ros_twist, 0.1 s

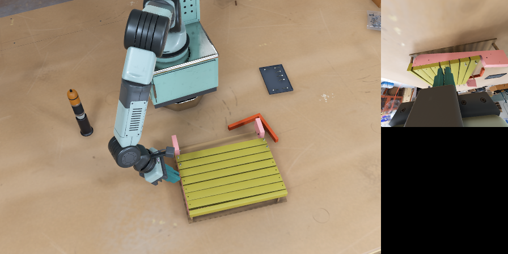R 423 -152 102, 7 55 -83, -99 12 0, 6. Camera 1105 -281 1219, -60 17 -78, 33 94 -5

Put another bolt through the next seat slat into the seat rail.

twist: {linear: {x: 0.000, y: 0.000, z: 0.000}, angular: {x: 0.00, y: 0.00, z: 0.00}}
gripper: {position: 0.006}
